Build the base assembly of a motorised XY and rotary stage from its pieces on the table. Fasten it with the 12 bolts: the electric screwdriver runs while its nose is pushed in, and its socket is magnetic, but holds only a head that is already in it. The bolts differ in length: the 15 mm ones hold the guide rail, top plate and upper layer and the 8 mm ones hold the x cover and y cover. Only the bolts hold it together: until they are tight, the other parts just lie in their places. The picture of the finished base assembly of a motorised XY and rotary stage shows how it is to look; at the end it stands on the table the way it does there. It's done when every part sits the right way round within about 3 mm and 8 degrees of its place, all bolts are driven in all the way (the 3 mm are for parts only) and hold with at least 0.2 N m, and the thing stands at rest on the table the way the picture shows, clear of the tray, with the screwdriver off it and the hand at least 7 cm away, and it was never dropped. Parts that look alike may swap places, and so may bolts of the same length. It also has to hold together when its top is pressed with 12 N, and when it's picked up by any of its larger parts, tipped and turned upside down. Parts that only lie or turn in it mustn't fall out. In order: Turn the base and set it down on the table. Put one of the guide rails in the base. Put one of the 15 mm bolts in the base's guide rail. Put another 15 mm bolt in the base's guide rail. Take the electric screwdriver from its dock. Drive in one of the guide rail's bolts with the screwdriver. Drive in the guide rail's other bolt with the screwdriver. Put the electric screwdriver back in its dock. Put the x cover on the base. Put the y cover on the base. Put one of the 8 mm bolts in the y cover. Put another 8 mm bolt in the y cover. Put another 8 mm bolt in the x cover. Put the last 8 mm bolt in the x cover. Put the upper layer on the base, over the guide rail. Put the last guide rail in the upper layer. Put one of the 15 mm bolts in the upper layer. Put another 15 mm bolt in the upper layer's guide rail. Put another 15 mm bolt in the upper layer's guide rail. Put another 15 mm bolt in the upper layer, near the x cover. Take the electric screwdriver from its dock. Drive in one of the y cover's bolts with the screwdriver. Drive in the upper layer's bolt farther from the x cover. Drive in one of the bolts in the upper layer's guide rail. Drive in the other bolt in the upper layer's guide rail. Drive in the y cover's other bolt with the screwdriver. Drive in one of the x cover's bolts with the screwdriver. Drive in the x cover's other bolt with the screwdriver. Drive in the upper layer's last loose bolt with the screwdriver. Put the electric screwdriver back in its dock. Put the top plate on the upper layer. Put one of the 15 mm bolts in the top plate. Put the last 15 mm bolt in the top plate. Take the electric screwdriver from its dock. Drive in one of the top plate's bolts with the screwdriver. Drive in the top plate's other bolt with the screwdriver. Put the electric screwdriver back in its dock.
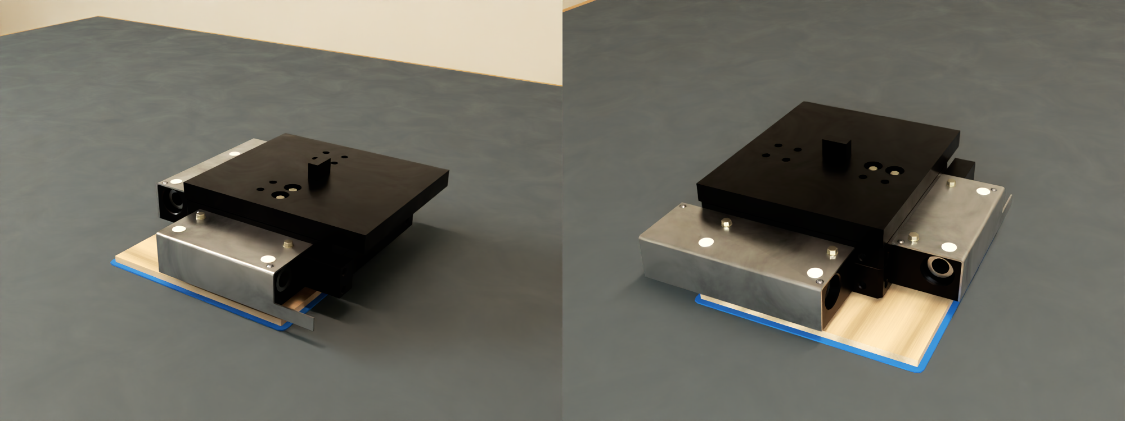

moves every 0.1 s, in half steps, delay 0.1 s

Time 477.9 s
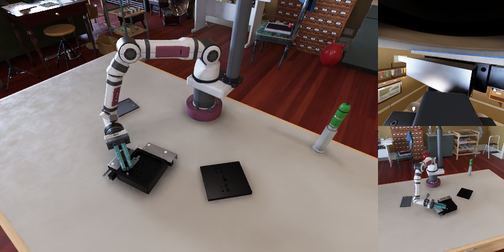C543 R452649359546512412589500546011

hold
hold
hold
hold
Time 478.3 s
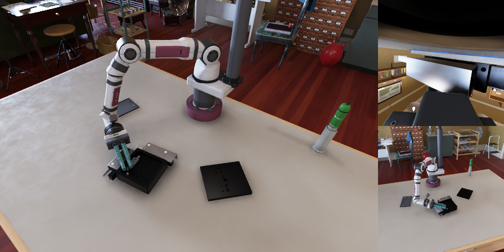C543 R452649359546512412589500546011

R500498500
R499484502
R497470505502500501507
R487472527511496507500
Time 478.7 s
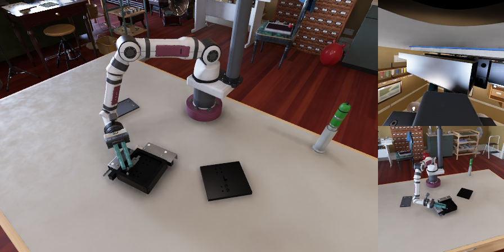C543 R452646359545513412589500546011

R477482553521492514500
R467496577532488524500
R461506590542486529500
R454512596547486532500
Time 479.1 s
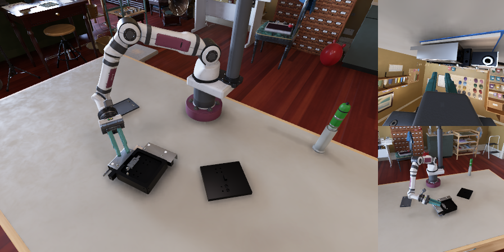C543 R445644374547539421585503552018

R449514601550488535500
R451512605551488537500
R451510607553488536500
R449508608553490536500
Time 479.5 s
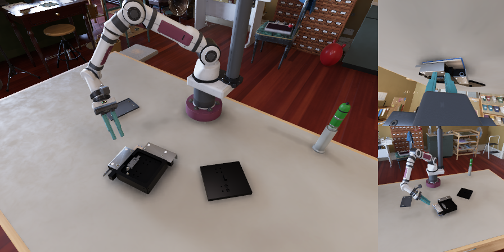C543 R434646399536578449580503561018

R450508610551492537500
R450510610548492535500
R447510608548494533500
R449508608545496532500
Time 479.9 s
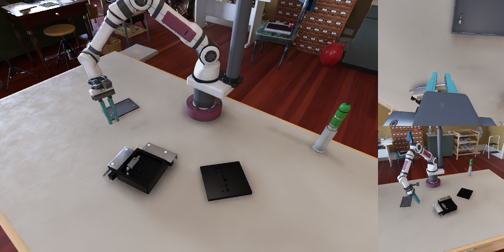C543 R425648419518595476577501564018

R453510605541496531500
R463520583530496524500
R474530558522496516500
R487534531513498509500
